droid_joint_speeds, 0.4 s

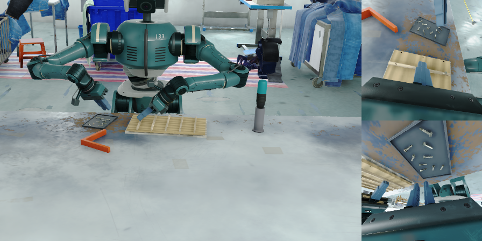R joints 66 50 -65 101 -66 92 79, 388 -155 64, -38 49 -78, -55 -80 -24, 12. L joints 71 37 -81 101 -75 53 -44, 437 -11 40, -7 -73 -68, -99 10 -1, 0. Torso joints 250. Base. Camera 2244 73 705, -94 4 -35, 3 100 3

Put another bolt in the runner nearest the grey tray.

[-0.02, -0.01, -0.13, -0.17, -0.01, 0.07, 0.45, 0.89, 0.00, 0.00, 0.00, 0.00, 0.00, 0.00, -0.01, 1.00, 0.000, 0.000, 0.000, 0.000]
